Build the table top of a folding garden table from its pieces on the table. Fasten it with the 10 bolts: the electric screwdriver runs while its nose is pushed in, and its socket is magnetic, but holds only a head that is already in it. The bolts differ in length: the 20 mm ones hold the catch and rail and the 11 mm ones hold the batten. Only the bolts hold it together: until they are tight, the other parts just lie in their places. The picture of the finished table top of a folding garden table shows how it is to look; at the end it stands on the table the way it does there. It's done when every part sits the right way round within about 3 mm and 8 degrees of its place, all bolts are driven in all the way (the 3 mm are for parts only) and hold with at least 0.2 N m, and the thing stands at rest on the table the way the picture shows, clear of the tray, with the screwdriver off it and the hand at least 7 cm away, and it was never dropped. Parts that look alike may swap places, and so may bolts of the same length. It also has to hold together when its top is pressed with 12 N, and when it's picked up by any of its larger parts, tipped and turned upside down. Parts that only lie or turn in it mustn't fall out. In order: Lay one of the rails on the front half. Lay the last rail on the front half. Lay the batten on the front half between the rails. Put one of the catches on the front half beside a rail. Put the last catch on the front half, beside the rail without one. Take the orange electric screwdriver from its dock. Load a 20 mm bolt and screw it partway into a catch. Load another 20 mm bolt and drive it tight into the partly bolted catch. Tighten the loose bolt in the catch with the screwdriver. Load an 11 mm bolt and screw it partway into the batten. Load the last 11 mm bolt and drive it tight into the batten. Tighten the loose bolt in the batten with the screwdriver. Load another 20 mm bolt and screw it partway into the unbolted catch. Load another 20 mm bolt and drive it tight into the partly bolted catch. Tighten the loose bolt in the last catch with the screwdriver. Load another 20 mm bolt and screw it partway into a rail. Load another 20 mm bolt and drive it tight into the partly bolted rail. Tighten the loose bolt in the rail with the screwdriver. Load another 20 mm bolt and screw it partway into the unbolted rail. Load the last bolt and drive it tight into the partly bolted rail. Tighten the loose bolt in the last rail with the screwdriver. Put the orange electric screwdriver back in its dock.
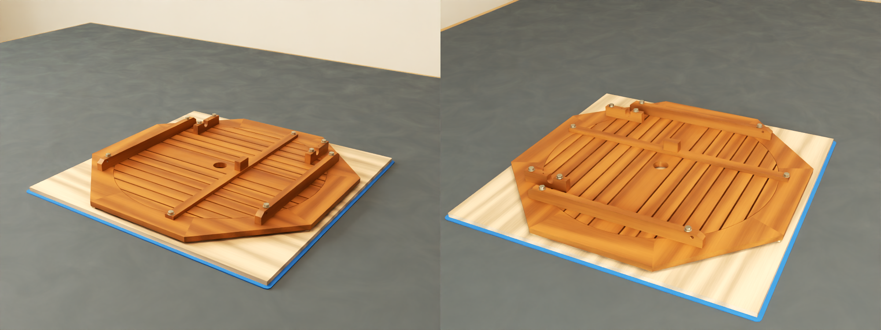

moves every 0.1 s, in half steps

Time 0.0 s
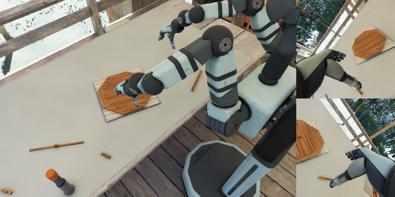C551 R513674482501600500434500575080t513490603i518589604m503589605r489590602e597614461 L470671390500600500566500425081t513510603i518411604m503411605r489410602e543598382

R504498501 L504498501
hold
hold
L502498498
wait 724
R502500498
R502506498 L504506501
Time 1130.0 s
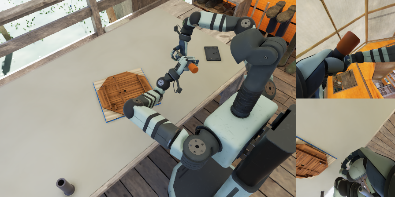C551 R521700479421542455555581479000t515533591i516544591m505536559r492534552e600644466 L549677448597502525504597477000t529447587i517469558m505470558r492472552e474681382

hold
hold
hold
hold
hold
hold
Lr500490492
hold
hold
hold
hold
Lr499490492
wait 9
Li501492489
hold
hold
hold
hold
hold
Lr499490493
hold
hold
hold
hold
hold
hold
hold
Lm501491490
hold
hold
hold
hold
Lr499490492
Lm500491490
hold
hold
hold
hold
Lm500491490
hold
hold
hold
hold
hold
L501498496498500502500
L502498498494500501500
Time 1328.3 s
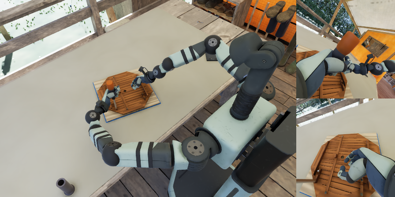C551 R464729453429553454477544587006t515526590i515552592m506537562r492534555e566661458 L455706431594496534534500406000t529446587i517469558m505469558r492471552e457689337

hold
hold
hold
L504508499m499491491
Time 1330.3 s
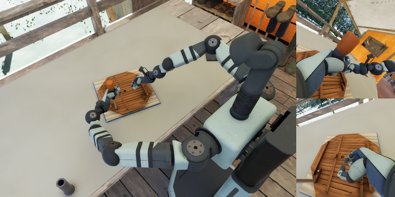C551 R464728453429553454477544587006t515526590i515552592m506537562r492534555e566661458 L455706431594496534534500406000t529446587i516469558m504470557r492472552e457690337

hold
hold
L504510499
hold
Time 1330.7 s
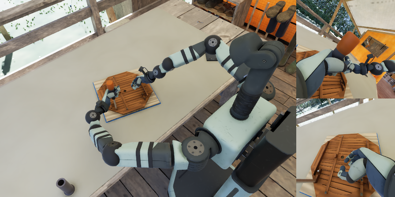C551 R464728453429553454477544587006t515526590i515552592m506537562r492534555e566661458 L455706431594496534534500406000t529446587i516469558m504470557r492472552e457690337

Li502492489
L502508498
hold
Lr499491493
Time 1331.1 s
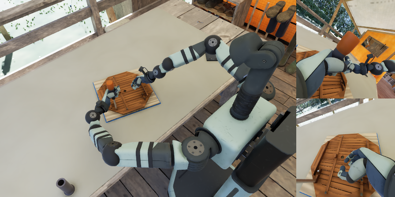C551 R464729453429553454477544587006t515526590i515552592m506537562r492534555e566661458 L455706431594496534534500406000t529447587i517469558m504470557r492472551e457690337

hold
hold
hold
Li501492489
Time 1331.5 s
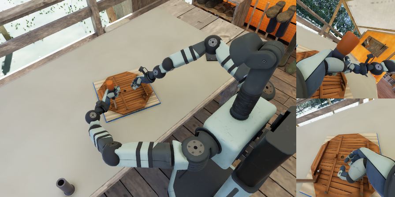C551 R464728453429553454477544587006t515526590i515552592m506537562r492534555e566661458 L455706431594496534534500406000t529447587i517469558m504470557r492472552e457690337

hold
hold
hold
hold
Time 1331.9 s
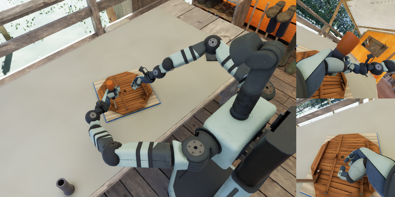C551 R464728453429553454477544587006t515526590i515552592m506537562r492534555e566661458 L455706431594496534534500406000t529447587i517469558m504470557r492472552e457690337

hold
hold
Lm501491490
L502504498498500498500
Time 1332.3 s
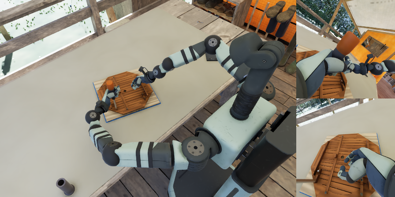C551 R464728453429553454477544587006t515526590i515552592m506537562r492534555e566661458 L455706431594496534534500406000t529447587i517469558m505470557r492472552e457690337

L502500498498500500500
L502492498
L502484500
L499474508m499491491
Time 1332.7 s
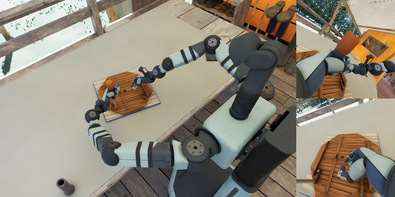C551 R464729453429553454477544587006t515526590i515552592m506537562r492534555e566661458 L454705431594496534533499406000t529447587i517469558m505470557r492472552e457688337

L495456522i501492489
L494464531
L491490539498500504500
L492510531
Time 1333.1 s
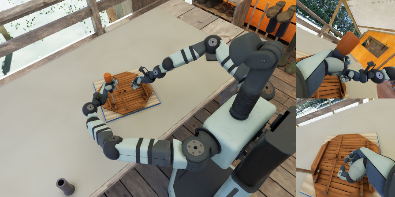C551 R464728453429553454477544587006t515526590i515552592m506537562r492534555e566661458 L452700437594497533533499406000t529446587i517469558m504470557r492472552e457688343

L498516516
L504510502
hold
L506498497
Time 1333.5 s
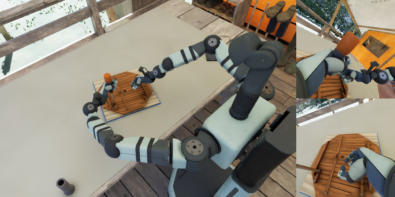C551 R464729453429553454477544587006t515526590i515552592m506537562r492534555e566661458 L451703439594497533533498406000t529446587i517469558m504470557r492472552e458691346

hold
hold
hold
Lm501491490
Li501492490
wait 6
Lm500491491
Li501492489
hold
Lm499491490
hold
hold
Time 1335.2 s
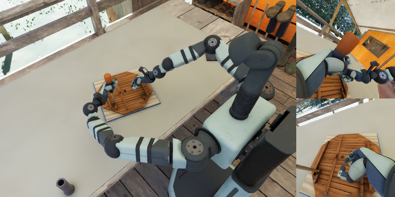C551 R464729453429553454477544587006t515526590i515552592m506537562r492534555e566661458 L451703439594497534534498406000t529446587i516469558m504470557r492472552e458691345

hold
hold
hold
hold
hold
Lm501491490r499491492
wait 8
L504498501m500491491
L504500501
L504502501i502493489
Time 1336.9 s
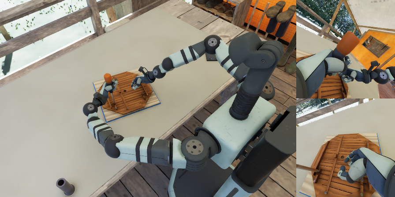C551 R464729453429553454477544587006t515526590i515552592m506537562r492534555e566661458 L451703439594497534534498406000t529446587i517469558m505470557r492472551e458691346

L504504501
L504504499r500491493
L504502499
hold
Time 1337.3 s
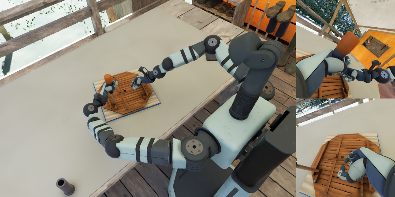C551 R464729453429553454477544587006t515526590i515552592m506537562r492534555e566661458 L451704439594497534534499406000t529446587i517469558m505470557r492472551e458692346

L504500499m499491491
hold
L504496499
hold
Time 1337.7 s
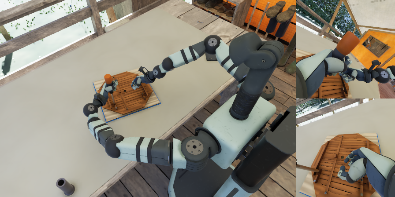C551 R464729453429553454477544587006t515526590i515552592m506537562r492534555e566661458 L451704439594497534534498406000t529447587i517469558m504470557r492472551e458692346

Li501492489
hold
Lr499490494
Lm500491490
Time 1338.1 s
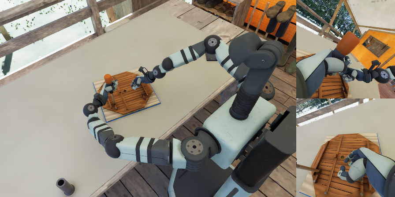C551 R464729453429553454477544587006t515526590i515552592m506537562r492534555e566661458 L451704439594497534534498406000t529446587i517469558m504470557r492471552e458692346

hold
Lm501491490r499491493
hold
hold
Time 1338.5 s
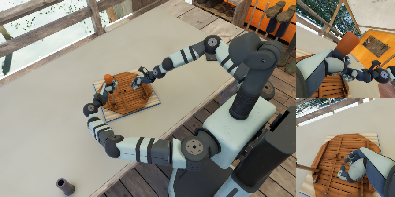C551 R464729453429553454477544587006t515526590i515552592m506537562r492534555e566661458 L451704439594497534534498406000t529446587i517469558m505470557r492471552e458692346

hold
hold
hold
Lr499491492
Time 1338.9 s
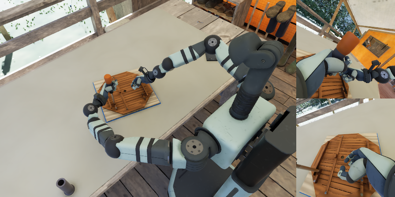C551 R464729453429553454477544587006t515526590i515552592m506537562r492534555e566661458 L451704439594497534534498406000t529446587i517469558m505470557r492471552e458692346

hold
Li501492489
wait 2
L504498501
Lm499491490
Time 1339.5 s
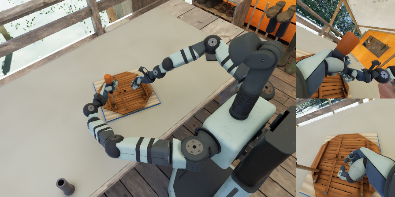C551 R464729453429553454477544587006t515526590i515552592m506537562r492534555e566661458 L451704439594497534534498406000t529446587i517469558m505470557r492472551e458692346

hold
hold
hold
hold
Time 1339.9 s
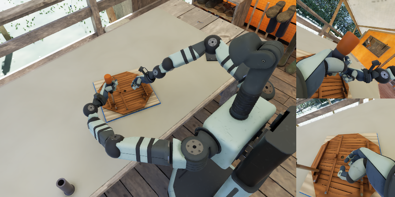C551 R464729453429553454477544587006t515526590i515552592m506537562r492534555e566661458 L451704439594497534534498406000t529446587i517469558m504470557r492472551e458692346

hold
hold
Lm501491491
hold
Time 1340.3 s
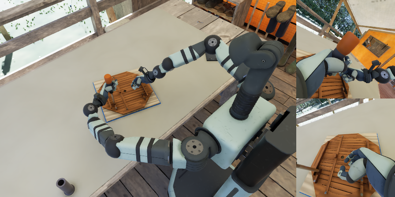C551 R464729453429553454477544587006t515526590i515552592m506537562r492534555e566661458 L451704439594497534534498406000t529446587i517469558m504470557r492472551e458692346

hold
hold
hold
Lr500490493
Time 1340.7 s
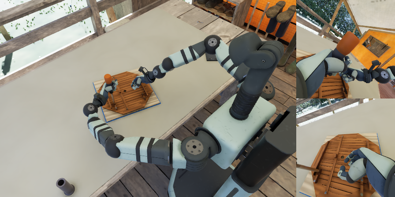C551 R464729453429553454477544587006t515526590i515552592m506537562r492534555e566661458 L451704439594497534534498406000t529446587i517469558m505470557r492472551e458692346

hold
hold
hold
hold
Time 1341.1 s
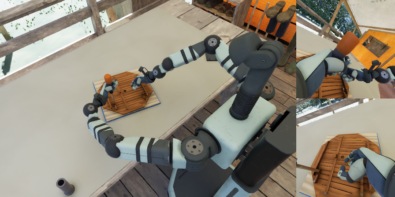C551 R464729453429553454477544587006t515526590i515552592m506537562r492534555e566661458 L451704439594497534534498406000t529446587i517469558m505470557r493472551e458692346

hold
Lm499491490
L506502499500500500500
L506504499500500498500
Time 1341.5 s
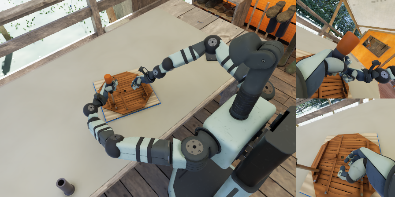C551 R464729453429553454477544587006t515526590i515552592m506537562r492534555e566661458 L451704439594497534534499406000t529446587i517469558m504470557r493472551e458692346

L504506499500500498500
hold
L506506501
L506506501501500496500
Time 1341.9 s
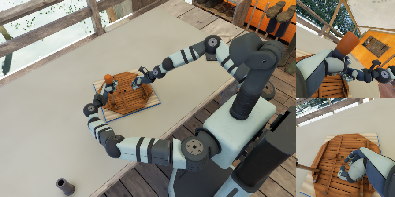C551 R464729453429553454477544587006t515526590i515552592m506537562r492534555e566661458 L451705439594497534534499406000t529446587i517469558m504470557r493472551e458693346

L504506499r499491494
L504506499m500491490
L506504499
hold
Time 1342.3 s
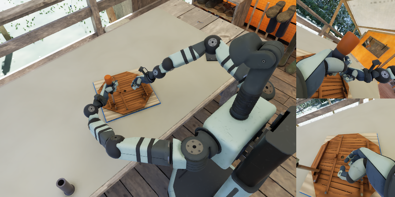C551 R464729453429553454477544587006t515526590i515552592m506537562r492534555e566661458 L451705439594496534534499406000t529446587i517469558m504470557r492472552e458694346

L506506501
Lr499491493
Lm501491490
L504506501
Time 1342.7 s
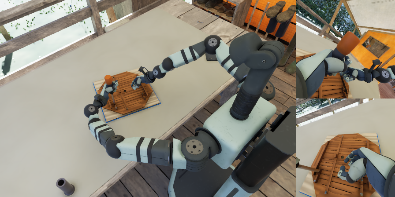C551 R464729453429553454477544587006t515526590i515552592m506537562r492534555e566661458 L452706439594496534534499406000t529446587i517469558m505470557r492472552e458694347

hold
hold
hold
L504506499
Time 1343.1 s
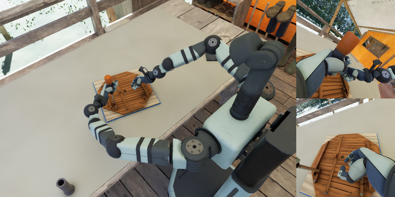C551 R464729453429553454477544587006t515526590i515552592m506537562r492534555e566661458 L451706439594496534534499406000t529446587i517469558m505470557r492472551e458694347

hold
Lm499491491
L506506499
L506508499
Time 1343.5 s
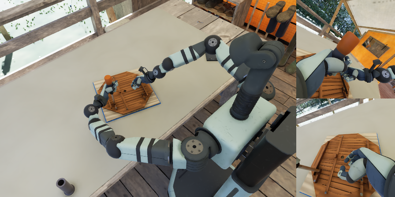C551 R464729453429553454477544587006t515526590i515552592m506537562r492534555e566661458 L451706439594496534534499406000t529446587i517469558m504470557r492472552e458694347

hold
hold
hold
hold
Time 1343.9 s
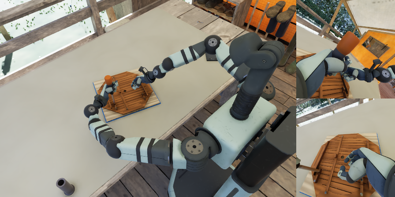C551 R464729453429553454477544587006t515526590i515552592m506537562r492534555e566661458 L451706439594496534534499406000t529446587i517469558m504470557r492472552e458694347

Lm500491490
hold
L506508501i501493488
hold
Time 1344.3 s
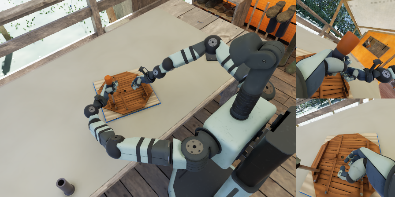C551 R464728453429553454477544587006t515526590i515552592m506537562r492534555e566661458 L451706439594496534534499406000t529446587i517469558m504470557r492472552e458694347

hold
hold
hold
hold
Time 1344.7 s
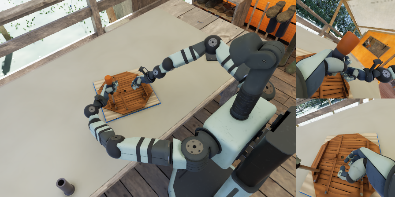C551 R464728453429553454477544587006t515526590i515552592m506537562r492534555e566661458 L452706439594496534534499406000t529446587i517469558m504470557r492472552e458694347

hold
hold
Le501514496
hold
